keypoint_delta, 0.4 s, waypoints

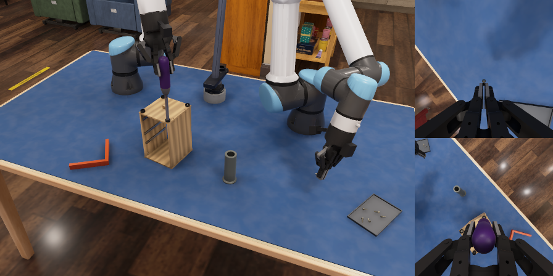R -125 463 978, 16 94 -31, -89 0 -45, 31. L 348 731 826, -24 95 -18, 80 30 52, 2. Camera 845, 0 59 81, 100 0 0

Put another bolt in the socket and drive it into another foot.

R500504500491500496509500504 L436476537451487513464487512
